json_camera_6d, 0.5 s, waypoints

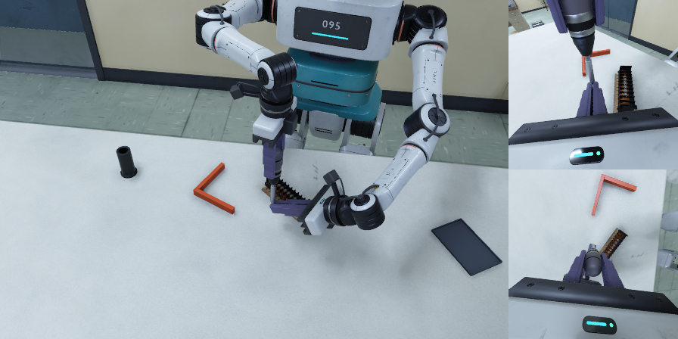R 45 -6 1086, 0 71 70, 43 -63 64, 35. L 57 94 1173, -71 1 71, 57 -58 58, 2. Base. Camera 961, 0 -71 -70
{"right": {"position": [0.045, -0.006, 1.086], "rotation": [-0.902, -0.304, 0.308, 0.432, -0.633, 0.642], "gripper": 0.035}, "left": {"position": [0.057, 0.094, 1.173], "rotation": [-0.417, -0.816, -0.399, 0.572, -0.577, 0.583], "gripper": 0.002}, "base": [0.000, 0.000, 0.000]}

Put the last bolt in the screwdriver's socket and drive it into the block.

{"right": {"position": [0.045, -0.007, 1.086], "rotation": [-0.861, -0.361, 0.360, 0.509, -0.609, 0.608], "gripper": 0.026}, "left": {"position": [0.058, 0.094, 1.173], "rotation": [-0.418, -0.816, -0.400, 0.572, -0.578, 0.583], "gripper": 0.000}, "base": [0.000, 0.000, 0.000]}
